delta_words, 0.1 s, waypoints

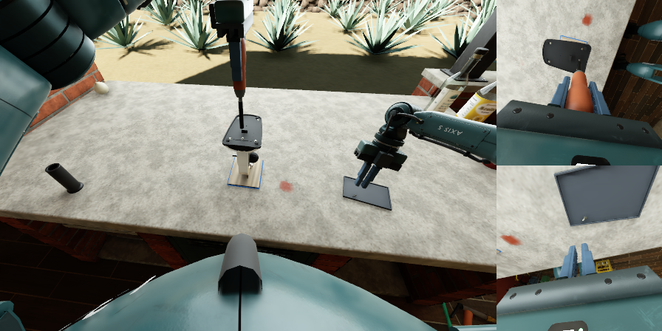R 346 454 353, -23 92 -31, 94 12 -33, 10. L -20 157 430, 2 100 0, -16 1 -99, 34. Base. Camera 540, 0 73 68, 100 0 0

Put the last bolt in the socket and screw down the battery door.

R right 4 down 19 away 2 tipnear 3 cw 8 tipright 2 open 1 L up 1 cw 1 close 34 B500500500
